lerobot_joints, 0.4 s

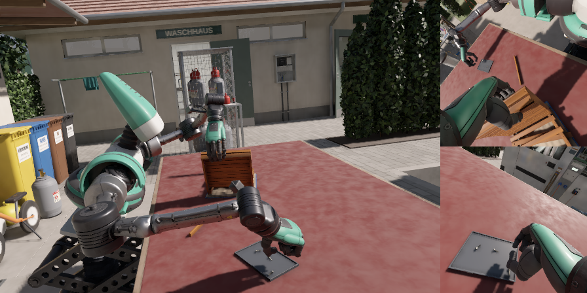R joints 72 89 -42 80 119 -69 -22, 556 -496 43, -8 30 -95, 97 25 0, 0, tips 18 36 107, 18 58 108, 6 43 74, -10 40 66, -22 39 59. L joints 124 23 -67 94 114 -95 -25, 465 -15 181, 6 24 -97, 25 94 24, 27, tips 15 -23 124, 20 -67 125, 4 -62 125, -13 -68 122, -28 -74 109. Torso joints 62. Base. Camera 359 -1144 481, 12 97 -22, 99 -14 -9
{"right_j1.pos": 72.1, "right_j2.pos": 89.2, "right_j3.pos": -41.6, "right_j4.pos": 80.2, "right_j5.pos": 118.6, "right_j6.pos": -68.9, "right_j7.pos": -21.7, "right_grip.pos": 0, "right_thumb_x.pos": 17.9, "right_thumb_y.pos": 35.6, "right_thumb_z.pos": 106.5, "right_index_x.pos": 18.2, "right_index_y.pos": 58.3, "right_index_z.pos": 108.5, "right_middle_x.pos": 6.2, "right_middle_y.pos": 43.4, "right_middle_z.pos": 73.9, "right_ring_x.pos": -10.1, "right_ring_y.pos": 40.1, "right_ring_z.pos": 66.2, "right_little_x.pos": -21.7, "right_little_y.pos": 39.5, "right_little_z.pos": 59.1, "left_j1.pos": 124.1, "left_j2.pos": 23.1, "left_j3.pos": -67.0, "left_j4.pos": 94.4, "left_j5.pos": 113.9, "left_j6.pos": -95.4, "left_j7.pos": -25.5, "left_grip.pos": 28, "left_thumb_x.pos": 15.1, "left_thumb_y.pos": -22.7, "left_thumb_z.pos": 124.2, "left_index_x.pos": 20.4, "left_index_y.pos": -67.1, "left_index_z.pos": 124.7, "left_middle_x.pos": 4.3, "left_middle_y.pos": -62.4, "left_middle_z.pos": 124.7, "left_ring_x.pos": -12.7, "left_ring_y.pos": -68.5, "left_ring_z.pos": 121.5, "left_little_x.pos": -27.8, "left_little_y.pos": -73.7, "left_little_z.pos": 109.1, "t1.pos": 61.7, "forward.pos": 0.0, "left.pos": 0.0, "turn_left.pos": 0.0}

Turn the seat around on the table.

{"right_j1.pos": 72.1, "right_j2.pos": 89.3, "right_j3.pos": -41.7, "right_j4.pos": 80.2, "right_j5.pos": 118.7, "right_j6.pos": -68.8, "right_j7.pos": -21.7, "right_grip.pos": 0, "right_thumb_x.pos": 17.9, "right_thumb_y.pos": 35.7, "right_thumb_z.pos": 106.5, "right_index_x.pos": 18.1, "right_index_y.pos": 58.0, "right_index_z.pos": 108.4, "right_middle_x.pos": 5.9, "right_middle_y.pos": 44.0, "right_middle_z.pos": 73.8, "right_ring_x.pos": -10.0, "right_ring_y.pos": 40.2, "right_ring_z.pos": 65.6, "right_little_x.pos": -21.6, "right_little_y.pos": 39.5, "right_little_z.pos": 59.2, "left_j1.pos": 123.9, "left_j2.pos": 23.7, "left_j3.pos": -66.2, "left_j4.pos": 94.4, "left_j5.pos": 114.6, "left_j6.pos": -95.1, "left_j7.pos": -25.5, "left_grip.pos": 13, "left_thumb_x.pos": 19.3, "left_thumb_y.pos": -66.7, "left_thumb_z.pos": 104.2, "left_index_x.pos": 19.9, "left_index_y.pos": -44.5, "left_index_z.pos": 117.2, "left_middle_x.pos": 4.2, "left_middle_y.pos": -52.5, "left_middle_z.pos": 120.4, "left_ring_x.pos": -12.8, "left_ring_y.pos": -63.1, "left_ring_z.pos": 120.4, "left_little_x.pos": -27.5, "left_little_y.pos": -69.3, "left_little_z.pos": 109.1, "t1.pos": 61.9, "forward.pos": 0.2, "left.pos": -0.1, "turn_left.pos": 0.0}
